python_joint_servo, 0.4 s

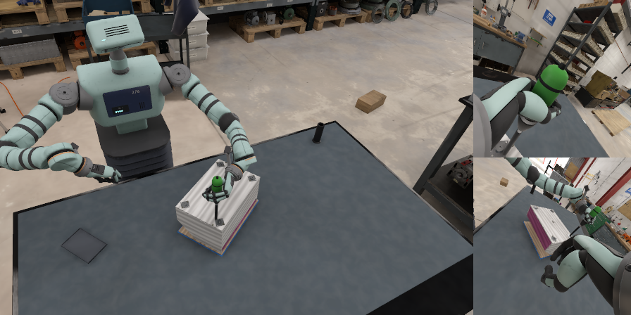R joints 65 61 -37 103 133 -91 13, 467 -148 296, -18 8 -98, 36 93 1, 4, tips 15 27 91, 15 52 91, 6 37 62. L joints 60 40 -24 65 123 -56 45, 670 124 323, -9 -97 -23, -100 7 6, 0, tips 12 -34 103, 17 -38 103, 4 -37 101. Torso joints 248. Base. Camera 1314 -112 1151, -64 34 -69, 42 90 5
right.servo_j([1.136, 1.071, -0.642, 1.793, 2.314, -1.585, 0.235])
right.gripper.move(0.004)
right.move_thumb(0.015, 0.027, 0.091)
right.move_index(0.015, 0.052, 0.091)
right.move_middle(0.006, 0.037, 0.062)
left.servo_j([1.053, 0.691, -0.421, 1.127, 2.143, -0.975, 0.781])
left.gripper.move(0.000)
left.move_thumb(0.012, -0.034, 0.103)
left.move_index(0.017, -0.038, 0.103)
left.move_middle(0.004, -0.037, 0.101)
torso.move(0.248)
base.move(0.000, 0.000, 0.000)

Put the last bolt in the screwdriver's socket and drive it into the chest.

right.servo_j([1.135, 1.074, -0.640, 1.799, 2.314, -1.584, 0.237])
left.servo_j([1.048, 0.690, -0.417, 1.131, 2.145, -0.971, 0.779])
left.move_thumb(0.019, -0.053, 0.094)
left.move_index(0.015, -0.019, 0.091)
left.move_middle(0.004, -0.036, 0.101)
